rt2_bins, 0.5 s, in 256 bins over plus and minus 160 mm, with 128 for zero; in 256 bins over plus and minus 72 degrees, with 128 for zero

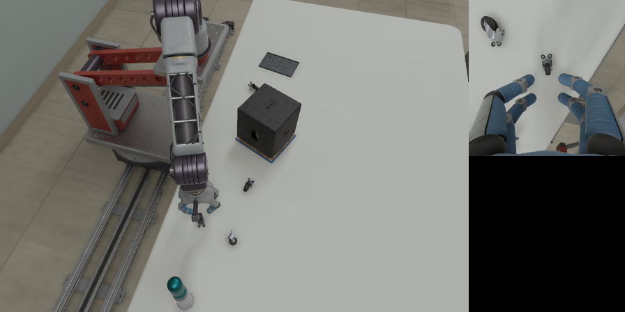R 561 -616 66, -3 8 -100, -94 -33 0, 38, tips 18 -27 147, 18 27 147, -18 27 147, -18 -27 147. Base. Camera 780 -999 1001, -15 52 -84, 96 28 0

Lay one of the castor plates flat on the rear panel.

0 128 126 126 128 128 123 179 128 128 128 128 128 128 128 128 128 128 128 128 128 128 128
